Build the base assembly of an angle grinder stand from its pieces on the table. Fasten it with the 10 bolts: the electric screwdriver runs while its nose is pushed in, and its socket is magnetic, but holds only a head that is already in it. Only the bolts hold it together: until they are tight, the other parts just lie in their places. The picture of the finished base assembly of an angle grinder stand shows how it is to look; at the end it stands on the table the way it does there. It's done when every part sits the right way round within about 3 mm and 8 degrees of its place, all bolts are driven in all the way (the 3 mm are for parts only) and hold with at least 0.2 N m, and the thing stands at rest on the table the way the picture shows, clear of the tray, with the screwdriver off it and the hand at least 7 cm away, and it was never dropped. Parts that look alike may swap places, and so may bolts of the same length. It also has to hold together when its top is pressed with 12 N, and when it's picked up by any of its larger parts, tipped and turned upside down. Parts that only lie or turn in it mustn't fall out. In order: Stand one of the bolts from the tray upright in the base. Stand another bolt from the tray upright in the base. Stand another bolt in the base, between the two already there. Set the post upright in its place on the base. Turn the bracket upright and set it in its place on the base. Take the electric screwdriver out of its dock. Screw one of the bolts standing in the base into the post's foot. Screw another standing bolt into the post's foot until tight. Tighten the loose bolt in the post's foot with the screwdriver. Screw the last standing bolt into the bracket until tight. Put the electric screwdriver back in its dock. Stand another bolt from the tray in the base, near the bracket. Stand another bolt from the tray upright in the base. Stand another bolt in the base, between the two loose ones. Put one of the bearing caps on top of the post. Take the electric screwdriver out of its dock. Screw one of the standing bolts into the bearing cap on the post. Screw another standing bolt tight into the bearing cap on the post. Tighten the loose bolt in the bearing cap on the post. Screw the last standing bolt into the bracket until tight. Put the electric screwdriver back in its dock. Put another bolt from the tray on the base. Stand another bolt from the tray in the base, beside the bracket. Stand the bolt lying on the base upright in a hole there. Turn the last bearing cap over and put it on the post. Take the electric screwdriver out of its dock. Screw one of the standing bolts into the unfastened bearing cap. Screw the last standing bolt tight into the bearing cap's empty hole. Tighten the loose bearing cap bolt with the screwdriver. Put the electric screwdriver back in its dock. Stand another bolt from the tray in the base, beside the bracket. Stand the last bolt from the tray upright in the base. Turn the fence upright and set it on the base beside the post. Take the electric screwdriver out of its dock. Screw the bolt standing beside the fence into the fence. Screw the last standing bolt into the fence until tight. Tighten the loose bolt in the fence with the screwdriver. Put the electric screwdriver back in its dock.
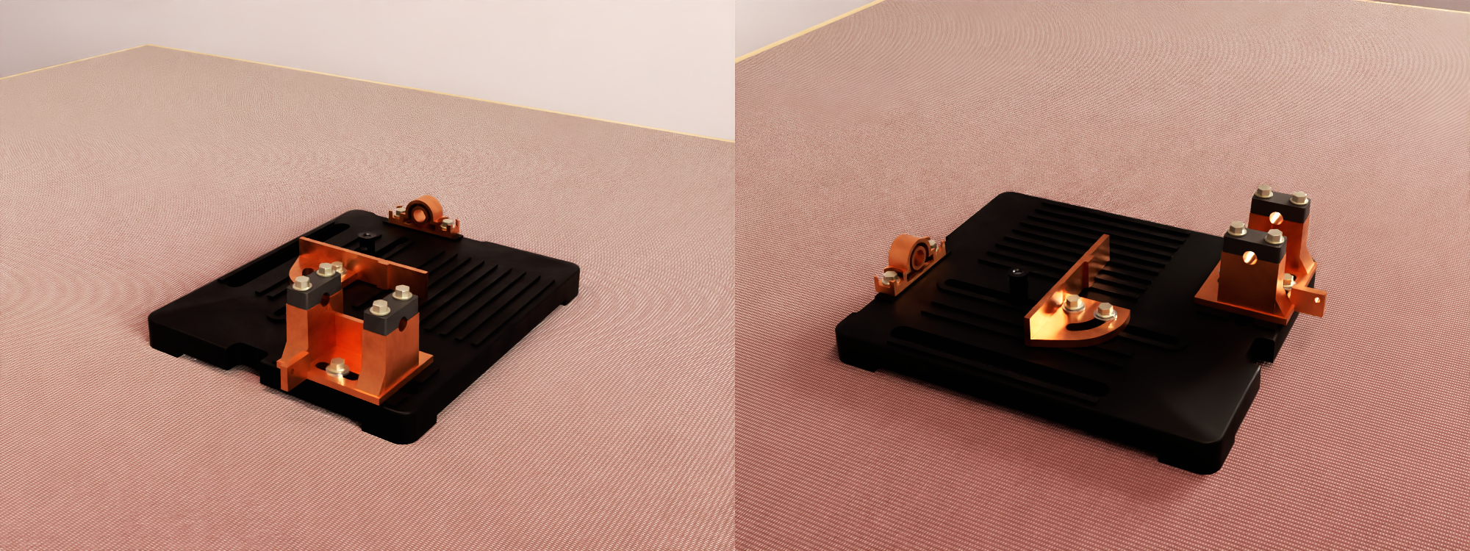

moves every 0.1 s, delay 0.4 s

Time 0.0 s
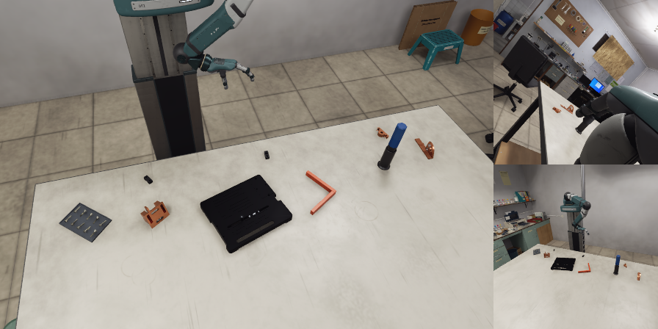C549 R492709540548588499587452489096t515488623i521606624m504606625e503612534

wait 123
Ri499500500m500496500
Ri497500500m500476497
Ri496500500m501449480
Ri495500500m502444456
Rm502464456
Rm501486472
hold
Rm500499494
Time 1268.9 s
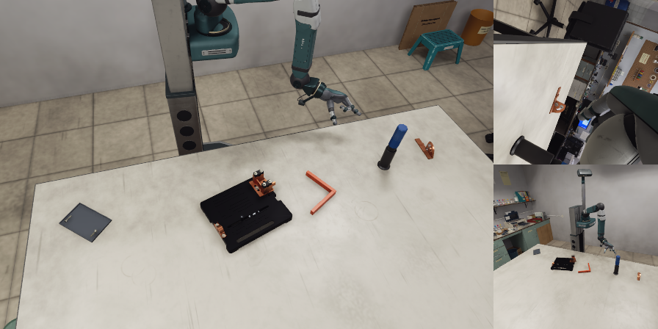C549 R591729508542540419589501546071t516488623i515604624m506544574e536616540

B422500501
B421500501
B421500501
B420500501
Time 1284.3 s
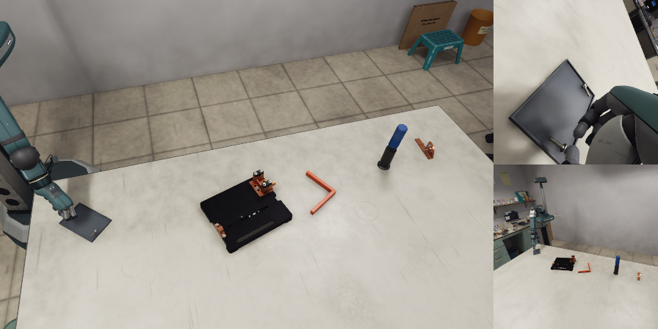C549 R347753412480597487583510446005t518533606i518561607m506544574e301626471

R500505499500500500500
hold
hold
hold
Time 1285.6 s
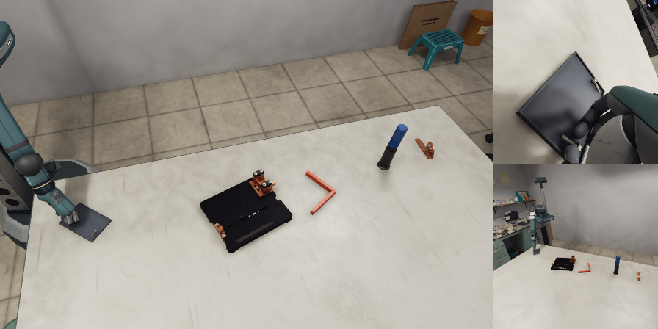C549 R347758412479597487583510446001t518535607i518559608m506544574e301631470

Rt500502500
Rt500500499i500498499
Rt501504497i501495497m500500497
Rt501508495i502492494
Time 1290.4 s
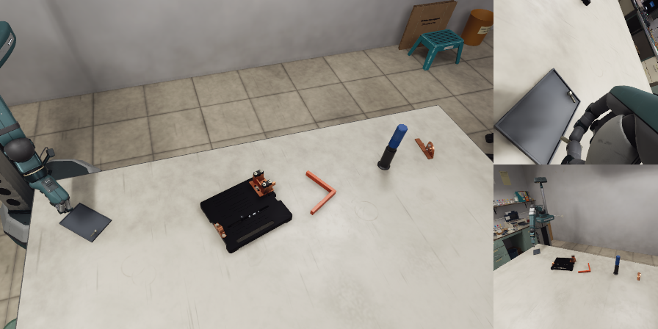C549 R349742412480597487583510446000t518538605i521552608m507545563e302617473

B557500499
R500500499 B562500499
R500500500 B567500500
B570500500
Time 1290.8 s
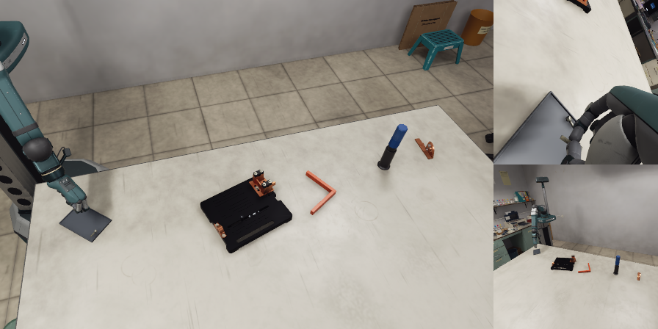C549 R366743412479597487583510446000t518538606i520552608m507545563e319617473

B573500500
B574500499
R500500499 B574500499
Rt502508497 B573500499
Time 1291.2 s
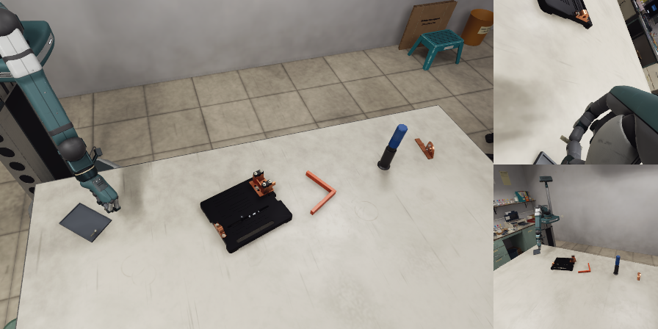C549 R393743413479597487583510446000t518538606i520552608m507545563e345617474

B570500500
R500500501 B567500500
B561500500
B556500499
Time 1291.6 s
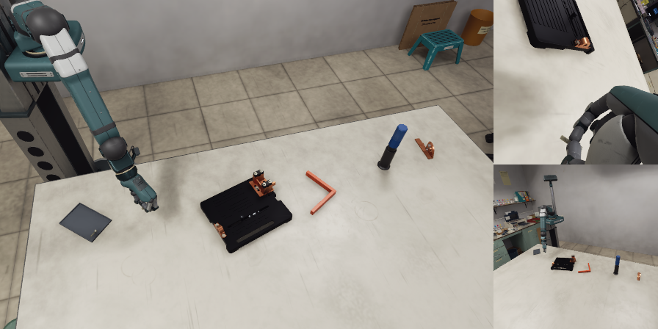C549 R423743413479597487583510446000t518538606i520552608m507545563e376617475

R499499499 B549500499
R499499500 B542500500
Ri501490492 B533500500
B524500500
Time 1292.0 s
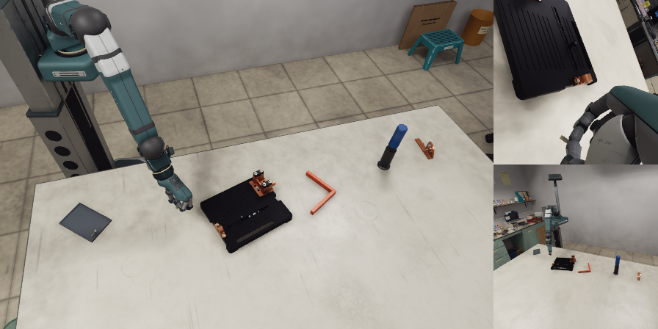C549 R449743414479597487583510446000t518538606i520552608m507545563e401617475

B515500500
hold
hold
hold
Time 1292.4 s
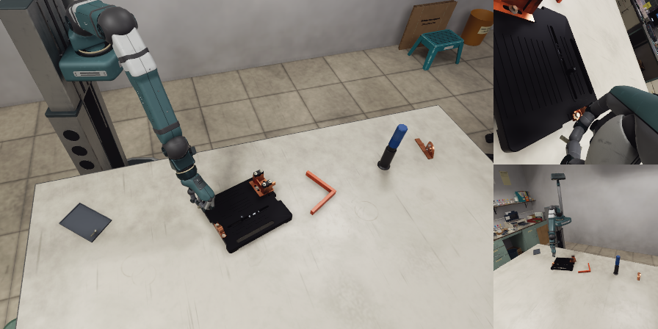C549 R463743414479597487583511445000t518538606i520552608m507545563e416617475

hold
hold
hold
hold
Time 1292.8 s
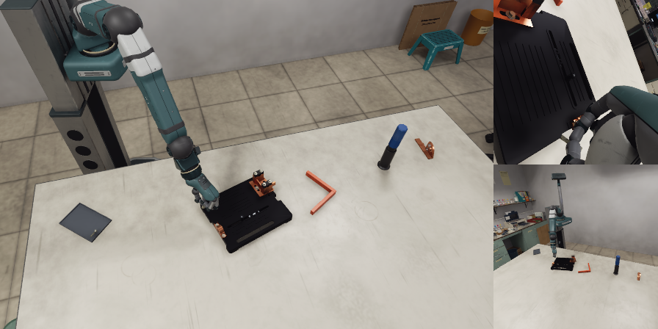C549 R465743414479597487583510445000t518538606i520552608m507545563e417617475

hold
hold
hold
hold
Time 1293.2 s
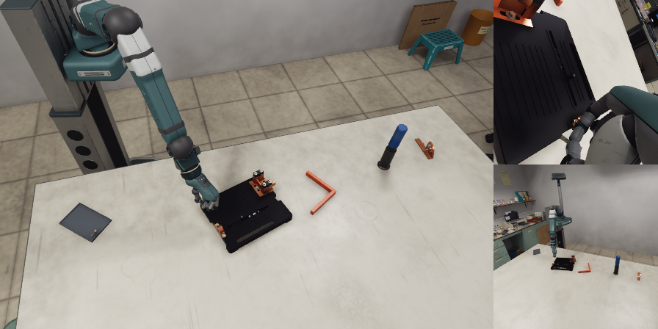C549 R465743414479597487583510445000t518538606i520552608m507545563e417617475

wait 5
R502501499500501499500
R505502498501503498500
R510503496502506496500
R514505494502508494500
R518507492502510492500
R521508490503512491500
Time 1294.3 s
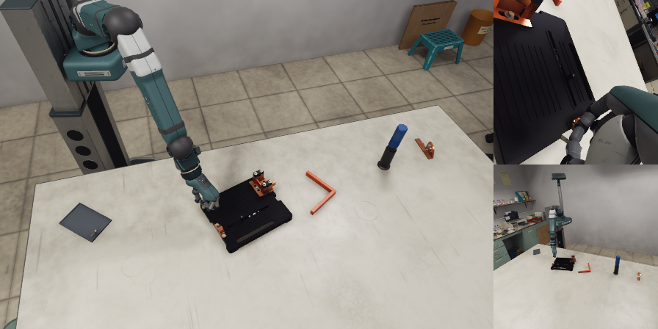C549 R466743414481597488582509443000t518538606i520552608m507545563e418618475

R523508490504513490500
R524508491504513489500
R524508491503513489500
R523508491503512489500
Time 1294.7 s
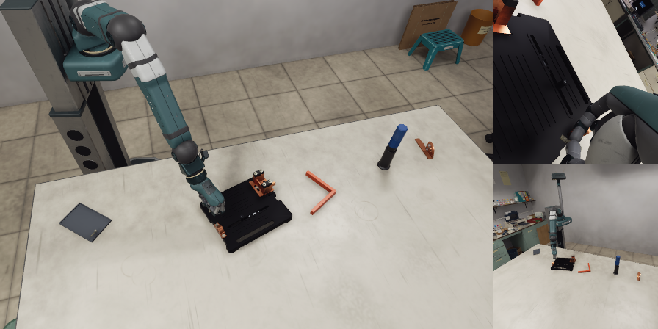C549 R473746411489599494574504433000t518538606i520552608m507545563e419624475

R520508491503511490500
R517507493503510491500
R512505495503507494500
R508503497502504496500
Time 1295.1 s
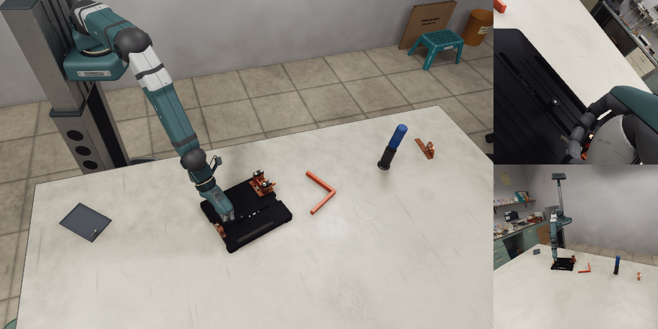C549 R484749407505600501559497420000t518538606i520552608m507545563e422633474

R504501499500502498500
hold
hold
hold
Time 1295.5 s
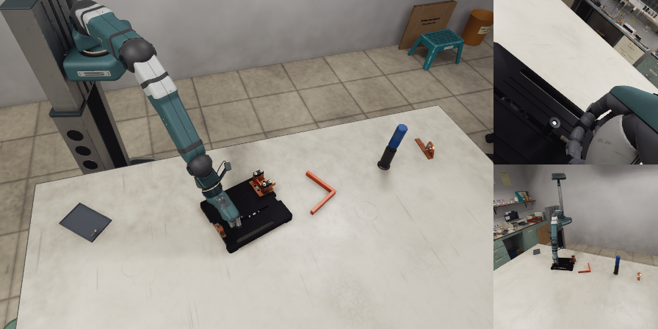C549 R489751405513599504551496414000t518538606i520552608m507545563e423640474

hold
hold
hold
hold
Rt501507497
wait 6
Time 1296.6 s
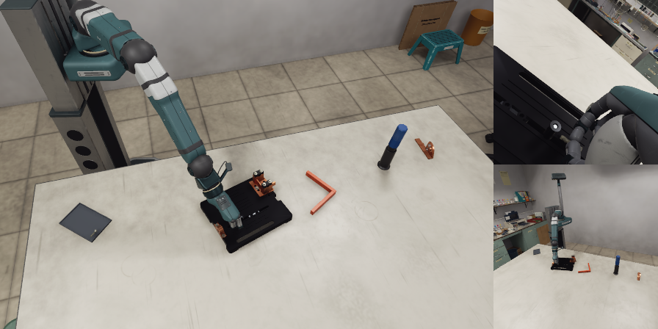C549 R489751405514599503551496414000t518538606i520552608m507545563e423640474

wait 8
Ri502489491
hold
R500502500499498501500
R500504499497495503500
R500506499497494504500i502490492
R500505500498495503500
R500504501t500507497
R500502500499499500500i502490492
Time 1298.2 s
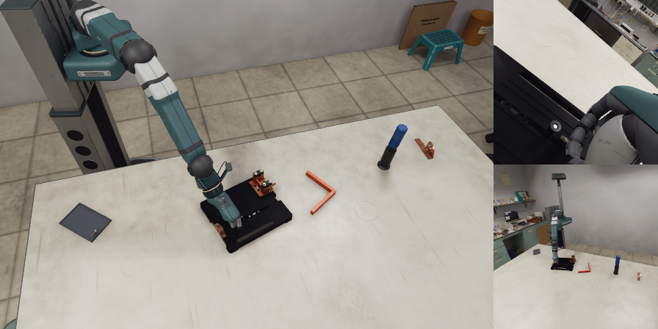C549 R489752405512599502553495415000t519538606i519552608m507545563e423641474

hold
R500500500
hold
hold
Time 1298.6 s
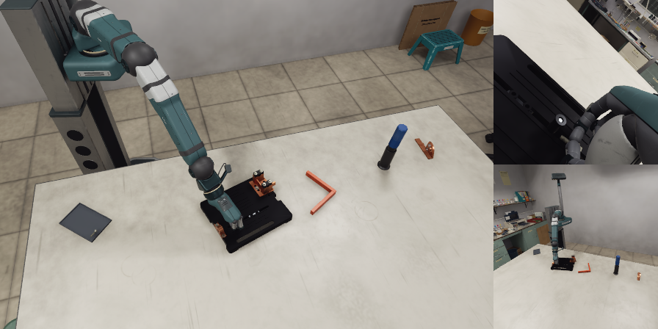C549 R489754404509600500558495419000t518538606i520552608m507545563e423642474

hold
Rt501505498i502493494
Rt500501500i500498499
Rt500499500i500501500
Rt500496500i500503500
Rt500494500i499507500m500500501
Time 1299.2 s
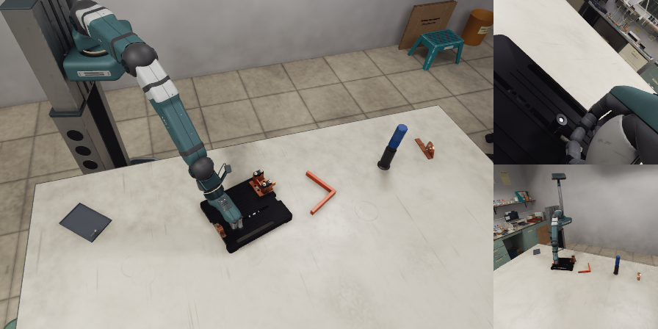C549 R489754404509600500558495419000t518538606i519552608m507545563e423642474

Rt500492502i499510500m500500502
Rt500496500m500499506
Rt499499500m500500506
Rm500500506
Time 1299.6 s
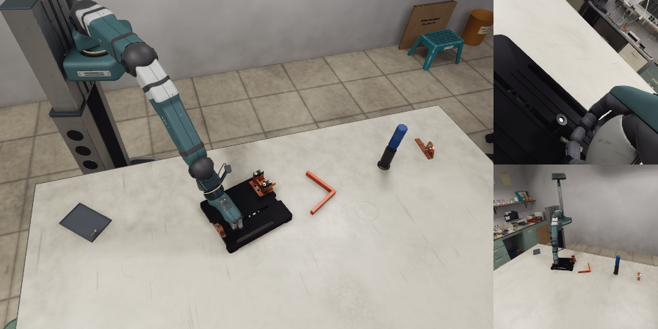C549 R489754404509600500558495419000t518536606i519554608m507545563e423642474

Rm500500506
hold
hold
hold
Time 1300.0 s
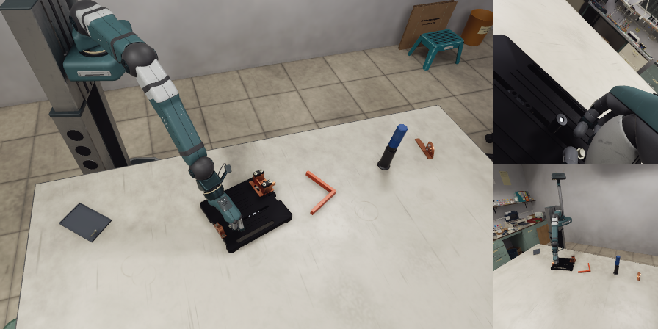C549 R489754404509600500558495419007t518531606i518563608m507544569e423642474

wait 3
R500499500
R500496500
R500492500
R500487500
R500484500
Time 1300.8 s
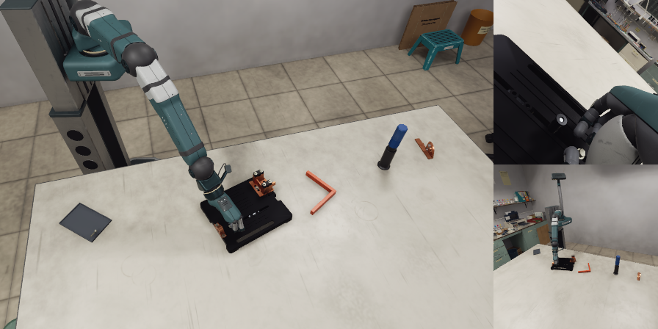C549 R489754404509600500558495419007t517531606i518563608m507544574e423642474

R501484500
R500489500
R500494499
hold
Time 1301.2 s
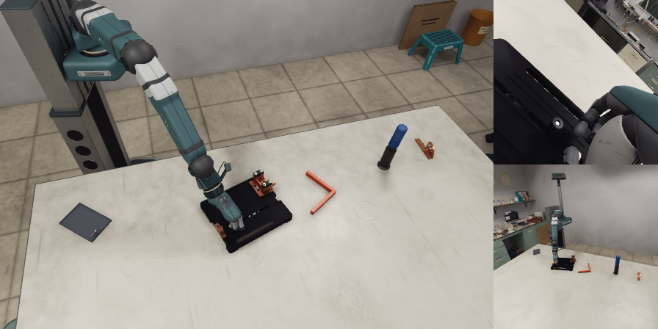C549 R489750404509600499558494419007t517531606i518563608m507544574e423638475

hold
hold
hold
hold
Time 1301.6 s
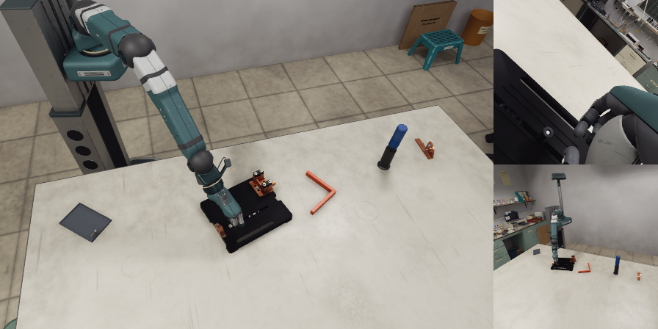C549 R489746404509600500558495419007t517531606i518563608m507544574e423635475

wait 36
R497499499500500501500
R492499498500500502500
R486498495500500503500
R482497493500499504500
R479496492500499504500
R479497493500499504500
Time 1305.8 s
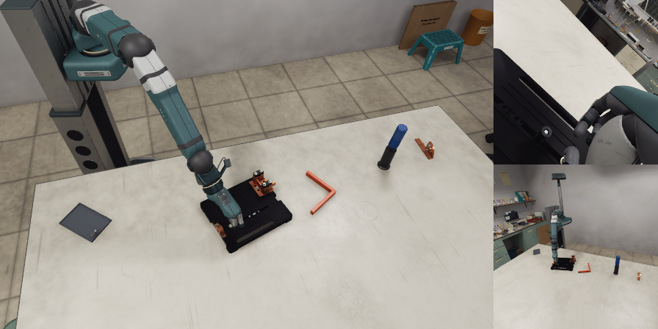C549 R488746404508600500558495419007t517531606i518563608m507544574e422635474

R485497493500499503500
R490498495
R495499497500500501500
hold
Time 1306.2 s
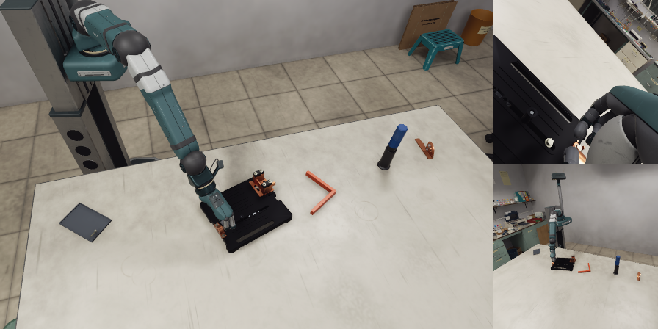C549 R480745401503600500559498420007t517531606i518563608m507544574e419632473

hold
hold
hold
hold
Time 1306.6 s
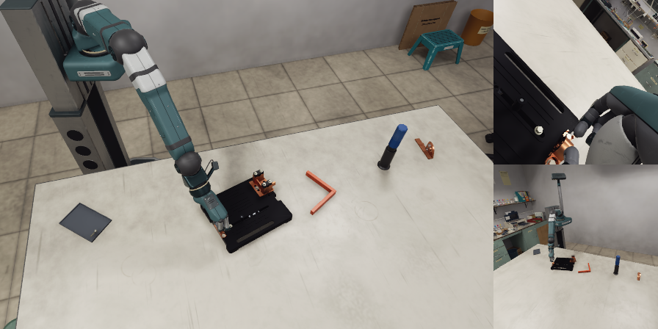C549 R477744400501600500560499420007t517531606i518563608m507544574e418631472

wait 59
R500499500
R500494500
R500488500t500501500i500499500
R500482500
R501479500
R501481501
R501486501
R500493501
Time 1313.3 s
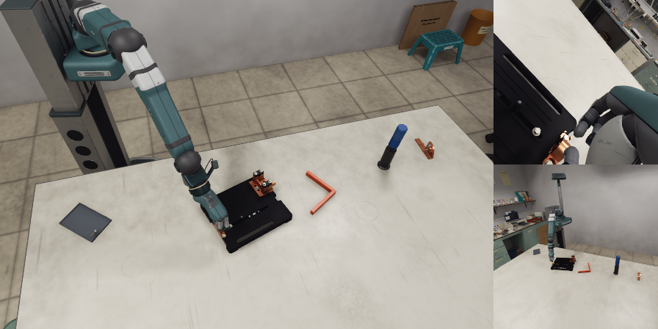C549 R477741399501600499560499420007t517532606i518562608m507544574e418627472

R500498500
hold
hold
hold
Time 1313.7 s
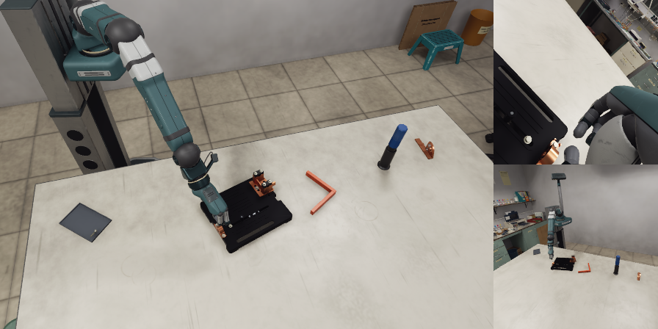C549 R477734400501600500560499420006t518532606i518562608m507544574e417623473

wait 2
B497500500
B490500500
B481500500
B470500500
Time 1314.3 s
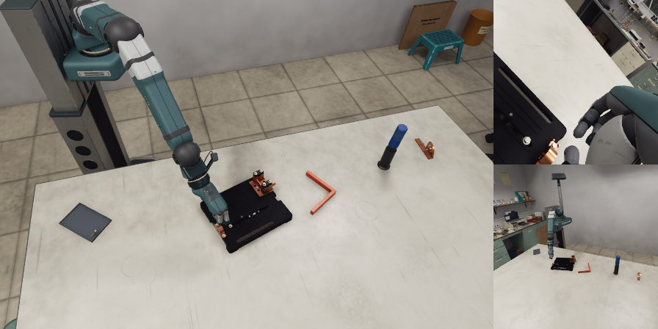C549 R477734400501600500560499420006t518532606i518562608m507544574e417623473

B460500500
B452500500
B445500500
B439500500
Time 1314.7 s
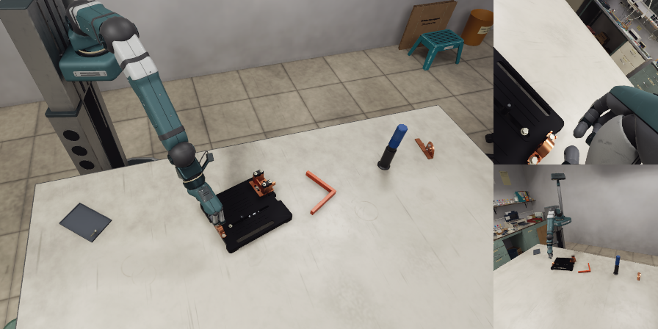C549 R470734399500600500560499420006t518532606i518562608m507544574e410623473

B433500500
B429500500
B427500500
B427500500
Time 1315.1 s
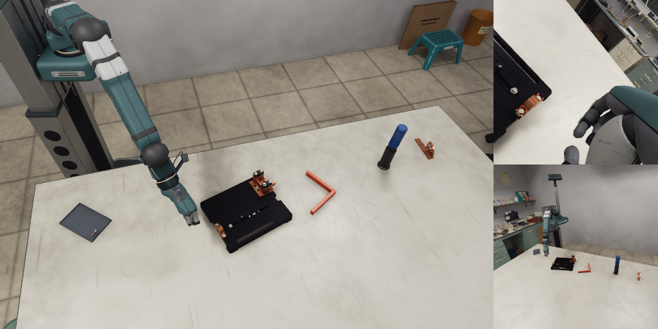C549 R448734399500600500560499420006t518532606i518562608m507544574e388623473

B428500500
B430500500
B434500500
B440500500
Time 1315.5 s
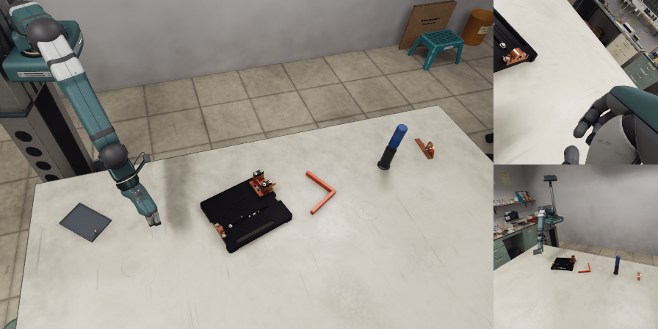C549 R419734398501600500560499420006t518532606i518562608m507544574e359623472

B447500499
B454500499
B463500500
B472500500
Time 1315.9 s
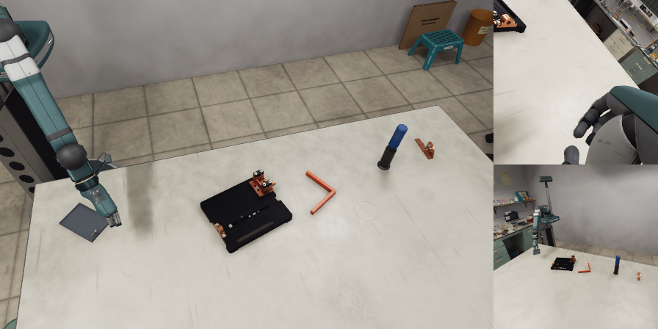C549 R389734398501600500560499420006t518532606i518562608m507544574e332623472

B483500500
B492500500
hold
hold
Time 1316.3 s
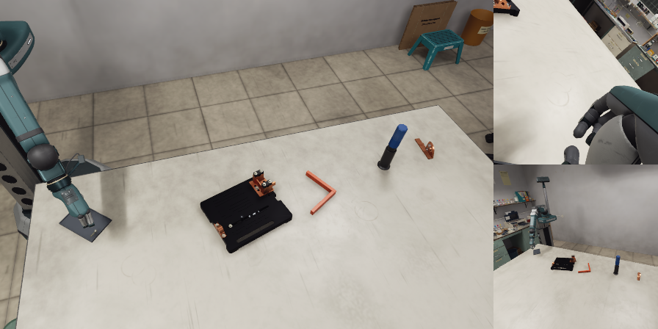C549 R375734397501600500560499420006t518532606i518562608m507544574e315623471

hold
hold
hold
hold
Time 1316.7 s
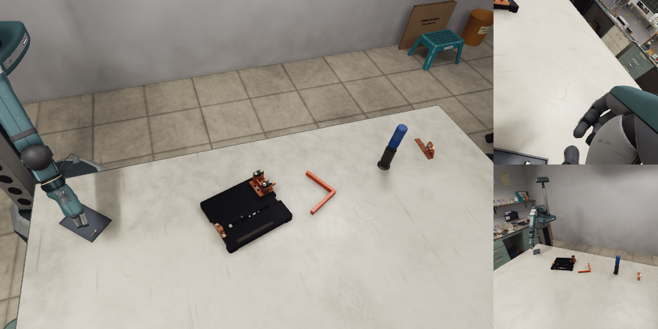C549 R373734397501600500560499420006t518532606i518562608m507544574e313623471

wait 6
R500501500
R499505501498499500500
R498511502497498499500
R497520504494496499500
R496528505491495499500
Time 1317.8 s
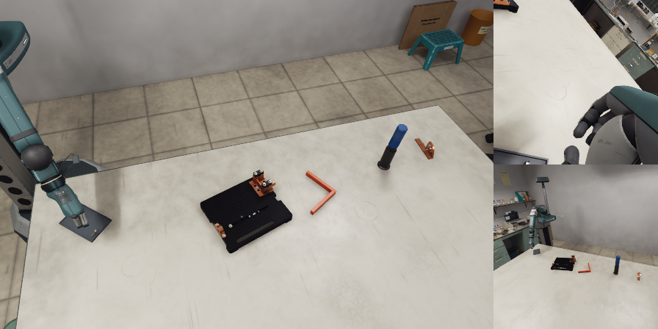C549 R373734397501600500560499420006t518532606i518562608m507544574e313623471

R494532506490495498500
R493530505490495498500
R495523504493496499500
R498515502495498499500
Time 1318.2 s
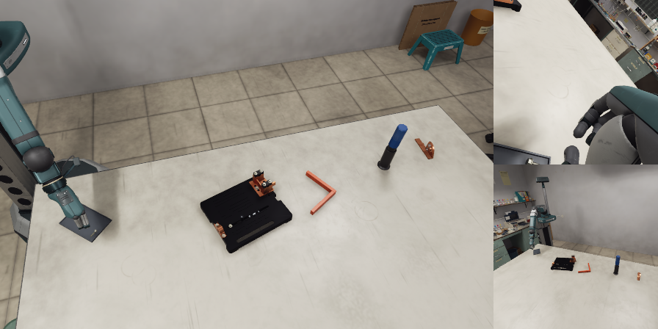C549 R372742398502600492563492423006t518532606i518562608m507544574e314626470

hold
R500502501
hold
hold
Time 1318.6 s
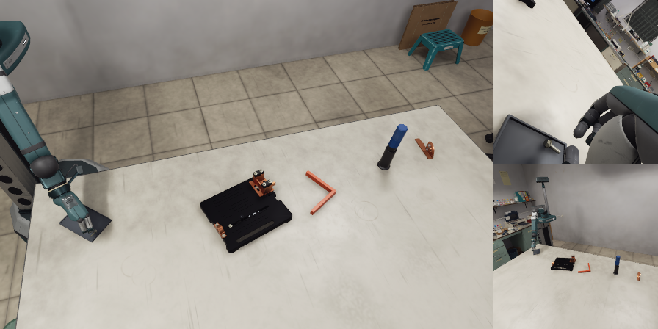C549 R370751399504598482567484428006t518532606i518562608m507544574e315633469

R500500500
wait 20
R501501500
R504505500500499501500
R508510499500498501500
R508513499
R505514499
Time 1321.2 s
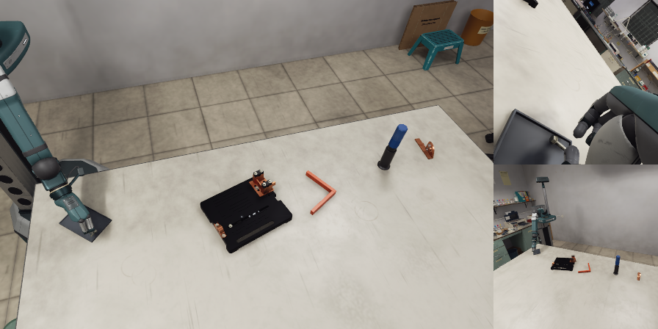C549 R370752400505598481567482428006t518532606i518562608m507544574e315634469

R502511499
R501508500
hold
hold
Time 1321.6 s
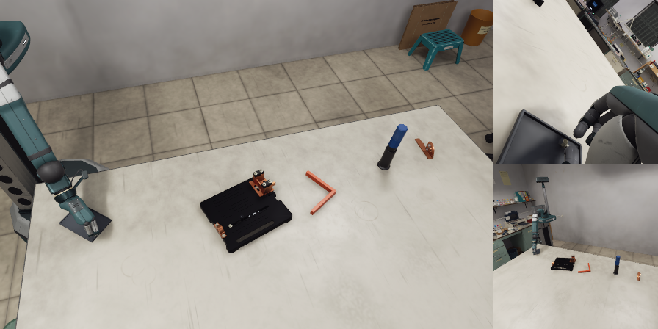C549 R373757399504598481569483429006t518532606i518562608m507544574e316640470

hold
hold
hold
hold
hold
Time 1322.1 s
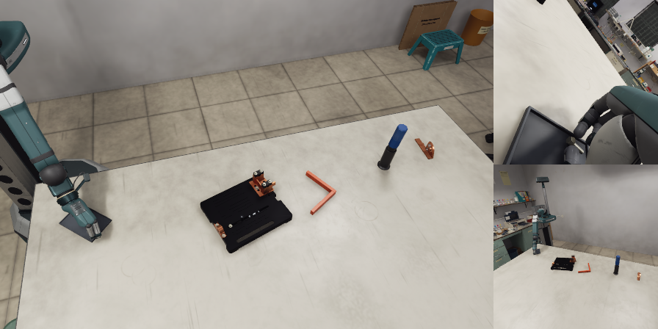C549 R373759399504598481568483429005t517532606i518562607m507544574e316642470

Rt500504500i500495500
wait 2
Rt500502500i500496501
Ri500501501
Rt500497500i500500501
Rt501502498i501496498m500500499
Rt501506496i501492496m500500497
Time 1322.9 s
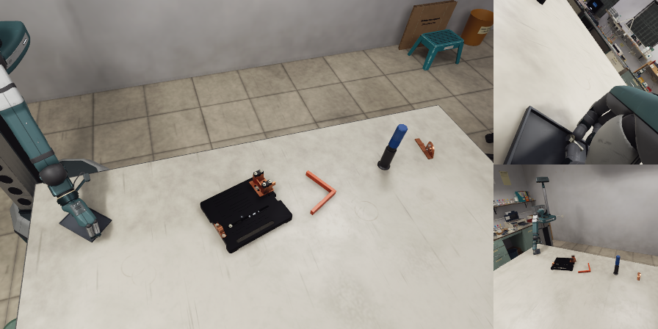C549 R373759399504598481569483429000t517536606i519557607m507544574e316642470

Rt501509495i502491495
Rt501508496i502493496m500500497
Rm500500497
Rt501508496i501492496m500500497
